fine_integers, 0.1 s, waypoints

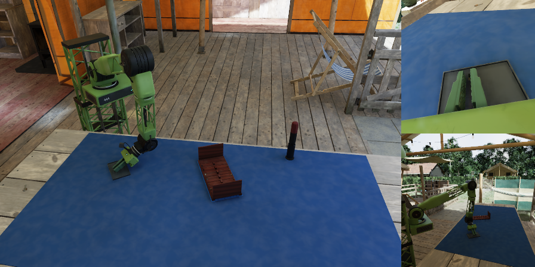R 617 -294 14, -21 -84 -50, -97 24 0, 12. Base. Camera 1900 -779 1097, -63 54 -56, 67 74 -3
61671,-29448,1414,13525,-17325,7826,1208,0,0,0

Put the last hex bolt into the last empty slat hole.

61656,-29428,873,13445,-17370,7779,8,13,11,0
